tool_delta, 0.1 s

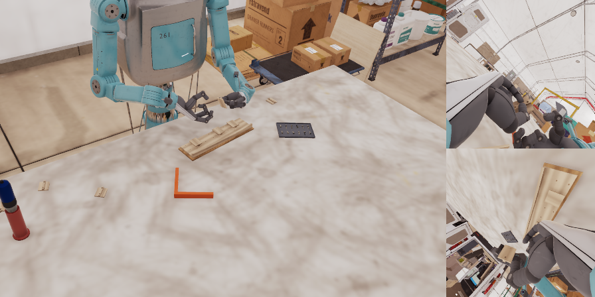R 11 896 1335, 92 -29 26, 32 94 -8, 30, tips 16 16 107, 16 78 107, 6 43 74. L 49 887 1333, -82 -15 -56, -58 26 78, 0, tips 18 -36 106, 19 -53 108, 7 -45 62. Base. Camera 1060, 4 64 77, 100 -6 0

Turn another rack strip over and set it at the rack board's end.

R500500501500500500499t500501500i500500500m500500500 L499501503500500500500t501495498i500505498m500500501
